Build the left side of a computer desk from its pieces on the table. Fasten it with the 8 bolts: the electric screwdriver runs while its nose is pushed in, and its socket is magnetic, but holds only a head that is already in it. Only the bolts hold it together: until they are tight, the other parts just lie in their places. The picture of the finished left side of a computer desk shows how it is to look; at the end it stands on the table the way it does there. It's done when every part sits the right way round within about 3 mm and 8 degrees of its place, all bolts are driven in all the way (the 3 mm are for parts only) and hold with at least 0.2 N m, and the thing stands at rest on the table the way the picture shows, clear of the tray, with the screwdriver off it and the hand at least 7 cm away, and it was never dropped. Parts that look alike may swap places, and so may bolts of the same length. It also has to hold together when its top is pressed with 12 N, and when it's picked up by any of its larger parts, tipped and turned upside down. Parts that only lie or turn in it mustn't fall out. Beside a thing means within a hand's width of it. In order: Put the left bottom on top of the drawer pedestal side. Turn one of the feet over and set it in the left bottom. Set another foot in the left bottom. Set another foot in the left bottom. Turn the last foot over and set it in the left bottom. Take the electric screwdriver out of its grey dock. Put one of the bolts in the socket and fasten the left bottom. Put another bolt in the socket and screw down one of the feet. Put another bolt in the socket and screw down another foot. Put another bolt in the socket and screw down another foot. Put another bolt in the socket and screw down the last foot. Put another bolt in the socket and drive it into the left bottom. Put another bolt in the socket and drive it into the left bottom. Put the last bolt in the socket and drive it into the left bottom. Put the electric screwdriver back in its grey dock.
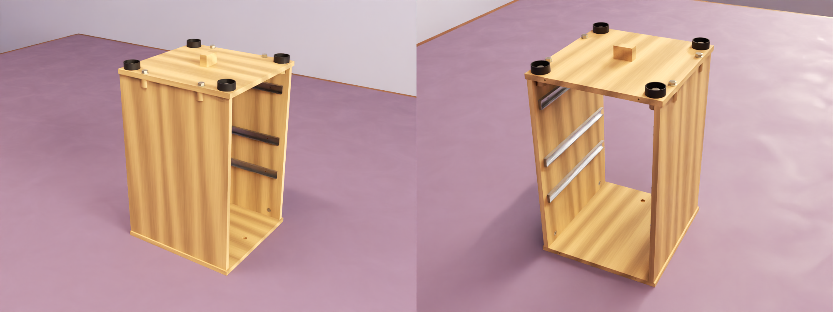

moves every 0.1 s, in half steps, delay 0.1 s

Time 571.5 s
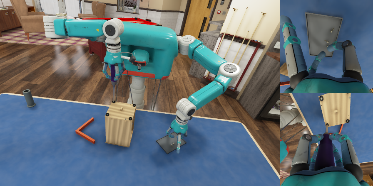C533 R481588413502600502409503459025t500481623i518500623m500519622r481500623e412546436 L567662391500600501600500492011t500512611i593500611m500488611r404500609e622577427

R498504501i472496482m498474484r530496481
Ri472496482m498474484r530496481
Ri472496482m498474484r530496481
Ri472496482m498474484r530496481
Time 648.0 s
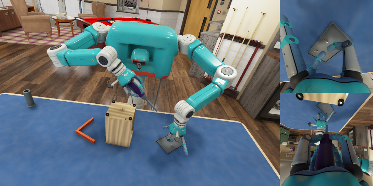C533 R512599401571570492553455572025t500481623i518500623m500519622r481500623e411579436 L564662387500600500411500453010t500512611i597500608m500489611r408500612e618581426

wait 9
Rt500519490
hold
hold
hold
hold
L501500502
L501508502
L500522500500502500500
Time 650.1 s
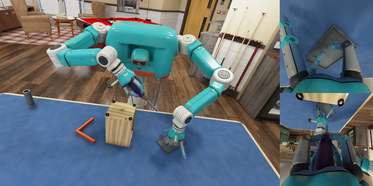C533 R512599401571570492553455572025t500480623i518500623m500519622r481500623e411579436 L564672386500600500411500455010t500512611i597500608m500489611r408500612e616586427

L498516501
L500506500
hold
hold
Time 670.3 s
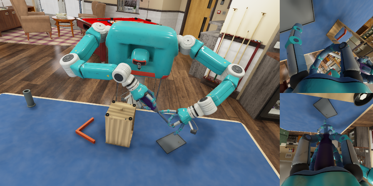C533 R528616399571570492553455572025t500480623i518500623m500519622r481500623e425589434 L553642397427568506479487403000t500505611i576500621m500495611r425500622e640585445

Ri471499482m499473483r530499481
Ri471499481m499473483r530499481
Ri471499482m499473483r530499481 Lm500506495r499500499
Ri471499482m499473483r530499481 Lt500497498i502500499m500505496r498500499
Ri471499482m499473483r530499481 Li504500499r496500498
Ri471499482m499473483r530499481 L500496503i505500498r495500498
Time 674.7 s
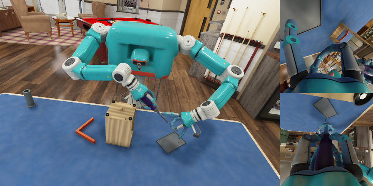C533 R528616399571570492553455572025t500480623i518500623m500519622r481500623e427594436 L558647397427568506479487403000t500505610i586500616m500496610r414500616e641587447

Ri471498481m499473483r530498481
Ri471498481m499473483r530498481
Ri471498481m499473483r530498481
Ri471498481m499473483r530498481
Ri471498481m499473483r530498481
Ri471498481m499473483r530498481
Ri471498481m499473483r530498481
Ri471498481m499473483r530498481
Ri471498481m499473483r530498481
Ri471498481m499473483r530498481
Ri471498481m499473483r530498481
Ri471498482m499473484r530498481
Ri471498482m499473484r530498481
Ri471498481m499473483r530498481
Ri471498481m499473483r530498481
Ri471498481m499473483r530498481
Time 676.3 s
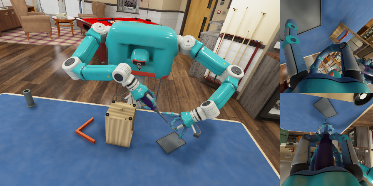C533 R528616399571570492553455572025t500480623i518500623m500519622r481500623e427594436 L558647397427568506479487403000t500505610i586500616m500496610r414500616e641587447

Ri471498482m499473484r530498481
Ri471498482m499473484r530498481
Ri471498481m499473483r530498481
Ri471498481m499473483r530498481
Ri471497481m499473483r530497481
Ri471497482m499473484r530497481
Ri471497482m499473484r530497481
Ri471497481m499473483r530497481
Ri471497481m499473483r530497481
Ri471497482m499473484r530497481
Ri471497482m499473484r530497481
Ri471497482m499473484r530497481
Ri471497481m499473483r530497481
Ri471497481m499473483r530497481
Ri471497482m499473484r530497481
Ri471497482m499473484r530497481
Ri471497482m499473484r530497481
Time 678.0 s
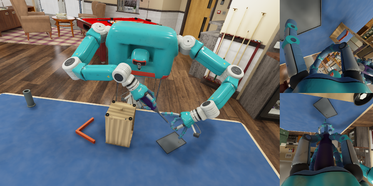C533 R528616399571570492553455572025t500480623i518500623m500519622r481500623e427594436 L558647397427568506479487403000t500505611i586500616m500496610r414500616e641587447

Ri471497481m499473483r530497481
Ri471497481m499473483r530497481
Ri471497482m499473484r530497481
Ri471497482m499473484r530497481
Ri471497482m499473484r530497481
R500494503i471497481m499473483r530497481 L501494502i501500500
R491486504i471497481m499473483r530497481 L510488500t500500499i503500498m500501499r497500498
R479474505i471497482m499473484r530497481 L520478501499500498500t500503500i507500495m500497500r493500495
R463458504504504502500i471497482m499473484r530497481 L532476500499500491500t500508501i509500493m500491501r492500494
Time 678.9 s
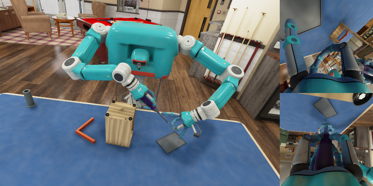C533 R527614400571570492553455572025t500480623i518500623m500519622r481500623e425593436 L560646396427568506479487403000t500505610i588500615m500496610r413500615e642585447

R452444502512512506500i471497482m499473484r530497481 L539480499497502482500t500508501m500491501r493500495
R449438494525526512500i471497482m499473484r530497481 L538498498494504470500m500493501r495500496
R450438489537540518500i471497482m499473484r530497481 L531518495493506459500
R452438485545552525500i471497482m499473484r530497481 L524532495493508451500
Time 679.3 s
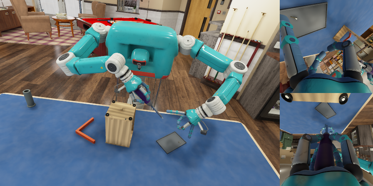C533 R516604399565576492565450557025t500480623i518500623m500519622r481500623e420583434 L568644396440580505475487404012t500513611i596500609m500488611r404500609e643578446

R457440481546560526500i471497482m499473484r530497481 L521536495491508450500r498500498
R460442482544566528500i471497482m499473484r530497481 L519538496490508448500
R458446483542568529500i471497482m499473484r530497481 L519540496492508447500e460490457
R458448483538570529500i471497482m499473484r530497481 L519538496494508453500
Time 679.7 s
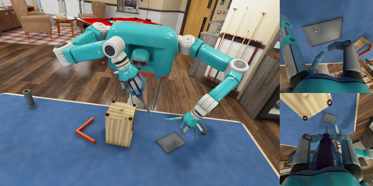C533 R508594395548587494587453512025t500480623i518500623m500519622r481500623e422572431 L573653395469595503467492406013t500513611i596500609m500487611r406500610e638576440

R457454481531572530500i471497482m499473484r530497481 L517536496495508462500
R453458479526574530500i471497482m499473484r530497481 L510528500496506473500
R448464478522576531500i471497482m499473484r530497481 L504518502498502487500
R447470477518576532500i471497482m499473484r530497481e516442501 L501508502501500494500
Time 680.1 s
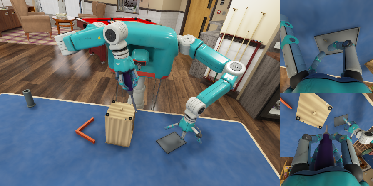C533 R497585391525597498586477454025t500480623i518500623m500519622r481500623e427558429 L577661393497600500460499408013t500513611i596500609m500487611r405500610e631577433

R448476475512574531500i471497482m499473484r530497481e513434505 L501502502500500497500e496502498
R456484480507564527500i471497482m499473484r530497481e510438507
R464498487504550519500i471497482m499473484r530497481
R481500494501528512500i471497482m499473484r530497481e505482504
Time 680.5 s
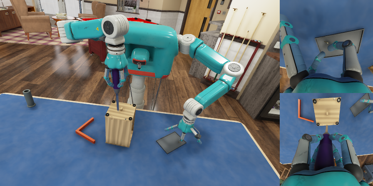C533 R485580385501600501548500412025t500480623i518500623m500519622r481500623e431544430 L577662393500600500460500408013t500513611i596500609m500487611r405500610e629577433

R490510500500512507500i471497482m499473484r530497481
R498502501i471497482m499473484r530497481
R501496502i471497482m499473484r530497481
Ri471497482m499473484r530497481
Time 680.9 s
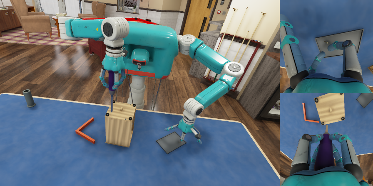C533 R483582384496600501539502408025t500480623i518500623m500519622r481500623e431544430 L577662393500600500460500408013t500513611i596500609m500487611r405500610e630578433

Ri471497482m499473484r530497481
Ri471497482m499473484r530497481 L500498503
Ri471497482m499473484r530497481
Ri471497482m499473484r530497481
Ri471497482m499473484r530497481
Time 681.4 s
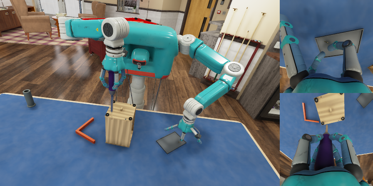C533 R483582384496600501540502408025t500480623i518500623m500519622r481500623e431544430 L577662393500600500460500408013t500513611i596500609m500487611r405500610e629578433

Ri471497482m499473484r530497481
Ri471497482m499473484r530497481
Ri471497482m499473484r530497481
Ri471497482m499473484r530497481
Ri471497482m499473484r530497481
Ri471497482m499473484r530497481
Ri471497482m499473484r530497481
Ri471497482m499473484r530497481
Ri471497482m499473484r530497481
Ri471497482m499473484r530497481
Ri471497482m499473484r530497481
R500498503i471497482m499473484r530497481
R500502503i471497482m499473484r530497481
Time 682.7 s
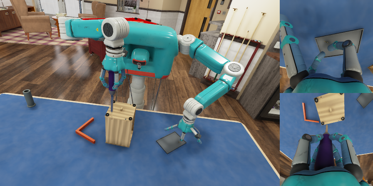C533 R483582384496600501540502408025t500480623i518500623m500519622r481500623e431544430 L577662393500600500460500408013t500513611i596500609m500487611r405500610e629578433

R500506503i471497482m499473484r530497481
R501510504i471497482m499473484r530497481
R501512504i471497482m499473484r530497481
R501512504i471497482m499473484r530497481
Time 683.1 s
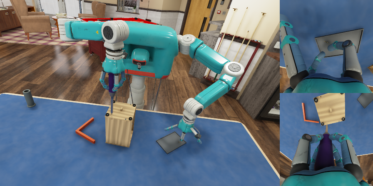C533 R483586385497600501540502408025t500480623i518500623m500519622r481500623e430545430 L577662393500600500460500408013t500513611i596500609m500487611r405500610e629578433

R501508504i471497482m499473484r530497481
R500506503i471497482m499473484r530497481
R500504503i471497482m499473484r530497481
R500504503i471497482m499473484r530497481
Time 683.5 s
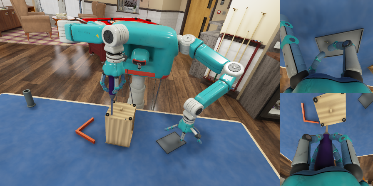C533 R483588385496600501540502408025t500480623i518500623m500519622r481500623e430547430 L577662393500600500460500408013t500513611i596500609m500487611r405500610e629578433

R500502503i471497482m499473484r530497481
Ri471497482m499473484r530497481
R501496502i471497482m498473484r530497481
R501496502i471497482m498473484r530497481
Ri471497482m498473484r530497481
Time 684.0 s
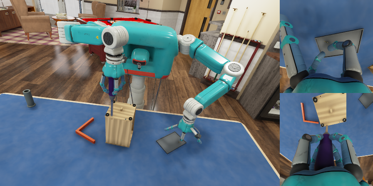C533 R483589385497600501540502408025t500480623i518500623m500519622r481500623e429548429 L577662393500600500460500408013t500513611i596500609m500487611r405500610e629578433

Ri471497482m498473484r530497481
Ri471497482m498473484r530497481
Ri471497482m498473484r530497481
Ri471497482m498473484r530497481
Rt500520489i471497482m498473484r530497481
Ri471497482m498473484r530497481
Ri471497482m498473484r530497481
Ri471497482m498473484r530497481
Ri471497482m498473484r530497481
R500496503i471497482m498473484r530497481
R500500503i471496482m498473484r530497481
R500504503i471496482m498473484r530497481
R500504503i471496482m498473484r530497481
R500504503i471496482m498473484r530497481
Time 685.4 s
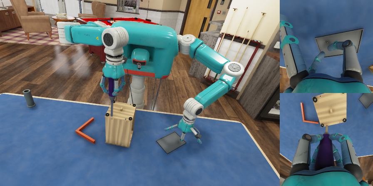C533 R483590385497600501540502408025t500480623i518500623m500519622r481500623e429548429 L577662393500600500460500408013t500513611i596500609m500487611r405500610e629578433

R501508502i471496482m498473484r530497481
R501510502i471496482m498473484r530497481
R501506504i471496482m498473484r530497481
Rt500519490i471496482m498473484r530497481
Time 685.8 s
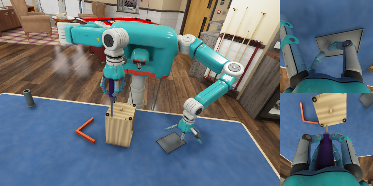C533 R483591385497600501540502408025t500481623i518500623m500519622r481500623e429549429 L577663394500600500460500408013t500513611i596500609m500487611r405500610e629578433

R497504502i471496482m498473484r530497481
Ri471496482m498473483r530497481
R496504501i471496482m498473483r530497481
R497504500i471496482m498473483r530497481
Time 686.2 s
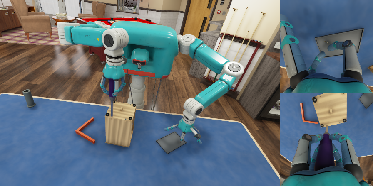C533 R483591385497600501540502408025t500480623i518500623m500519622r481500623e429549429 L577663394500600500460500408013t500513611i596500609m500487611r405500610e629578433

R499504498i471496482m498474484r530496481
R502504499i471496482m498474484r530496481
R503506500i471496482m498473484r530496481
Ri471496482m498473484r530496481
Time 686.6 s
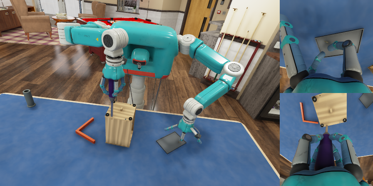C533 R483591384497600501540502408025t500481623i518500623m500519622r481500623e430549429 L577663394500600500460500408013t500513611i596500609m500487611r405500610e629578433

R501504504i471496482m498473484r530496481
R501506504i471496482m498473484r530496481
R498508504i471496482m498473484r530496481
R497510502i471496482m498473484r530496481
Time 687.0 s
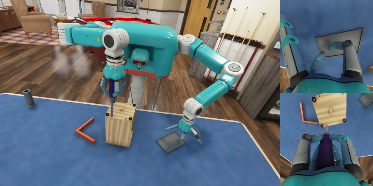C533 R483591385497600501540502408025t500481623i518500623m500519622r481500623e429549429 L577662394500600500460500408013t500513611i596500609m500487611r405500610e629578433

R498512501i471496482m498473484r530496481
R499512498502500499500i471496482m498474484r530496481
R498514497506500498500i471496482m498474484r530496481
R498514494507500500500i471496482m498474484r530496481
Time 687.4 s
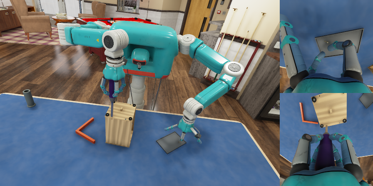C533 R483592385497600501540502408025t500481623i518500623m500519622r481500623e429550429 L577662394500600500460500408013t500513611i596500609m500487611r405500610e629578433

R498516494507500500500i471496482m498474484r530496482
R498516494509500499500i471496482m498474484r530496482
R497516492510500500500i471496482m498474484r530496481
R497518492508500501500i471496482m498474484r530496482
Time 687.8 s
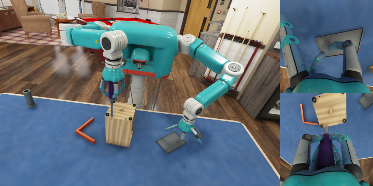C533 R483592383498600506540506408025t500481623i518500623m500519622r481500623e432550429 L577662394500600500460500408013t500513611i596500609m500487611r405500610e629578433

R498518494507500500500i471496482m498474484r530496482
R497518495507500500500t500520489
hold
R500518500
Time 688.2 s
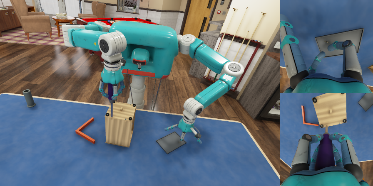C533 R483592382499599510540510409025t500481623i518500623m500519622r481500623e435550428 L577662394500600500460500408013t500513611i596500609m500487611r405500610e629578433

hold
hold
hold
hold
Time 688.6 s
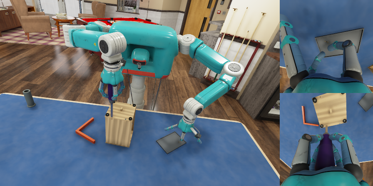C533 R483592381498599511540510409025t500481623i518500623m500519622r481500623e435550428 L577662394500600500460500408013t500513611i596500609m500487611r405500610e629578433

hold
hold
hold
hold
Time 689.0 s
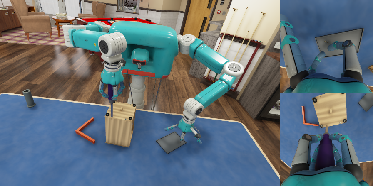C533 R483593381498599511540511409025t500481623i518500623m500519622r481500623e435550428 L577662394500600500460500408013t500513611i596500609m500487611r405500610e629578433

hold
hold
hold
hold
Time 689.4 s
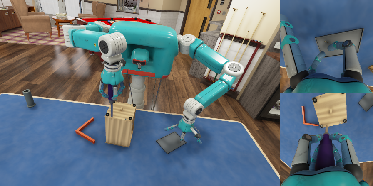C533 R483593381498599511541511409025t500481623i518500623m500519622r481500623e435550428 L577662394500600500460500408013t500513611i596500609m500487611r405500610e629578433

hold
hold
hold
hold
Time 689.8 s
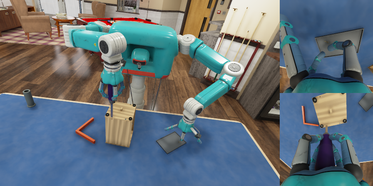C533 R483593381498599511540511409025t500481623i518500623m500519622r481500623e435550428 L577662394500600500460500408013t500513611i596500609m500487611r405500610e629578433

hold
hold
hold
hold
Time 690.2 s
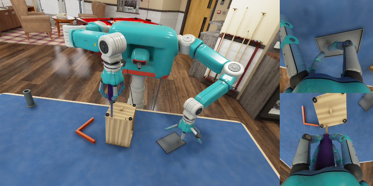C533 R483593381498599511540511409025t500481623i518500623m500519622r481500623e435550428 L577662394500600500460500408013t500513611i596500609m500487611r405500610e629578433

hold
hold
hold
hold
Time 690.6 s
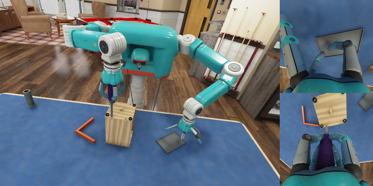C533 R483593381498599511540511409025t500481623i518500623m500519622r481500623e435550428 L577662394500600500460500408013t500513611i596500609m500487611r405500610e629578433

hold
hold
hold
hold
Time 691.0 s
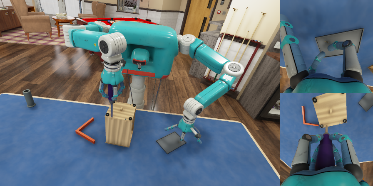C533 R483593381498599511540511409025t500481623i518500623m500519622r481500623e435550428 L577662394500600500460500408013t500513611i596500609m500487611r405500610e629578433

hold
hold
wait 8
R498514504
R499512506500500500500
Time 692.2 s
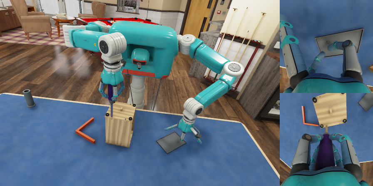C533 R483593382498599511540511409025t500481623i518500623m500519622r481500623e435550428 L577662394500600500460500408013t500513611i596500609m500487611r405500610e629578433

R497506507497500500500
R493502507495500496500
R487498509493500490500
R474498508494502482500
